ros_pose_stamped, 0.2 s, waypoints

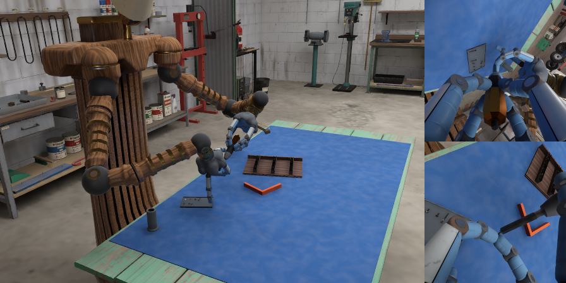R 528 -44 134, -11 64 -76, 99 17 0, 0, tips 0 -8 162, 127 0 171, 2 8 162, -127 0 171. L 546 79 239, -14 -77 -62, 94 -31 16, 25, tips 0 21 179, 22 0 178, 0 -23 179, -22 0 178. Base. Camera 1338 -1448 866, -48 81 -33, 87 50 -3
right_pose: {position: {x: 0.5277, y: -0.0439, z: 0.1339}, orientation: {x: -0.604, y: -0.719, z: -0.222, w: 0.263}}
right_gripper: {position: 0.0000}
right_thumb: {thumb_x: 0.0000, thumb_y: -0.0076, thumb_z: 0.1624}
right_index: {index_x: 0.1274, index_y: -0.0001, index_z: 0.1714}
right_middle: {middle_x: 0.0019, middle_y: 0.0075, middle_z: 0.1623}
right_ring: {ring_x: -0.1275, ring_y: 0.0000, ring_z: 0.1711}
left_pose: {position: {x: 0.5463, y: 0.0788, z: 0.2389}, orientation: {x: 0.750, y: 0.500, z: -0.302, w: 0.311}}
left_gripper: {position: 0.0245}
left_thumb: {thumb_x: 0.0000, thumb_y: 0.0207, thumb_z: 0.1793}
left_index: {index_x: 0.0220, index_y: 0.0000, index_z: 0.1781}
left_middle: {middle_x: -0.0001, middle_y: -0.0235, middle_z: 0.1791}
left_ring: {ring_x: -0.0215, ring_y: -0.0004, ring_z: 0.1784}
base: {forward: 0.0000, left: 0.0000, turn_left: 0.000}

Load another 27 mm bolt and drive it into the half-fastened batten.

right_pose: {position: {x: 0.5238, y: -0.0570, z: 0.1232}, orientation: {x: -0.604, y: -0.719, z: -0.222, w: 0.263}}
right_thumb: {thumb_x: 0.0000, thumb_y: -0.0066, thumb_z: 0.1624}
right_index: {index_x: 0.1334, index_y: -0.0001, index_z: 0.1674}
right_middle: {middle_x: 0.0009, middle_y: 0.0055, middle_z: 0.1613}
right_ring: {ring_x: -0.1335, ring_y: 0.0000, ring_z: 0.1671}
left_pose: {position: {x: 0.5464, y: 0.0795, z: 0.2399}, orientation: {x: 0.750, y: 0.500, z: -0.302, w: 0.311}}
left_gripper: {position: 0.0096}
left_thumb: {thumb_x: 0.0030, thumb_y: -0.0053, thumb_z: 0.1633}
left_index: {index_x: -0.0088, index_y: 0.0010, index_z: 0.1583}
left_middle: {middle_x: -0.0008, middle_y: 0.0146, middle_z: 0.1531}
left_ring: {ring_x: 0.0076, ring_y: -0.0004, ring_z: 0.1604}
base: {forward: 0.0000, left: 0.0001, turn_left: 0.000}
